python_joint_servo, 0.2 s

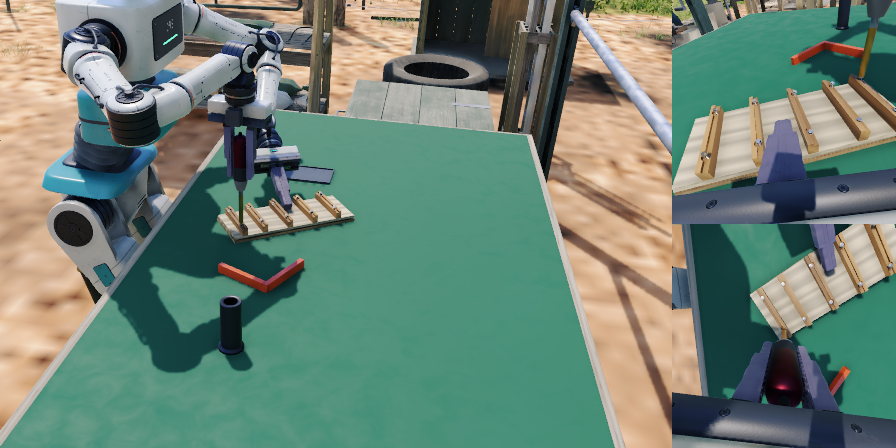R joints 78 54 -73 124 -92 99 -15, 368 -211 928, 1 1 -100, 99 -11 1, 33. L joints 65 33 -111 103 -25 -17 -88, 450 -71 791, 41 -79 -45, -89 -45 0, 0. Torso joints 345. Base. Camera 729 -1654 1598, -9 88 -47, 99 13 6
right.servo_j([1.369, 0.947, -1.280, 2.172, -1.597, 1.736, -0.255])
right.gripper.move(0.033)
left.servo_j([1.138, 0.571, -1.939, 1.805, -0.435, -0.302, -1.538])
left.gripper.move(0.000)
torso.move(0.345)
base.move(0.000, 0.000, 0.000)

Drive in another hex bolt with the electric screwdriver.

right.servo_j([1.362, 0.949, -1.284, 2.166, -1.602, 1.731, -0.263])
right.gripper.move(0.000)
left.servo_j([1.145, 0.558, -1.961, 1.789, -0.415, -0.303, -1.538])
